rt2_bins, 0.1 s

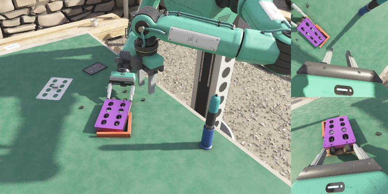R 499 5 788, 59 63 -50, 73 -68 0, 92. L 561 301 1041, -1 -1 -100, 0 100 -1, 44. Base. Camera 975 887 1527, -46 -66 -59, -82 57 0

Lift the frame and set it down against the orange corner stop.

0 129 129 127 128 128 128 43 128 128 128 128 128 128 153 128 128 128
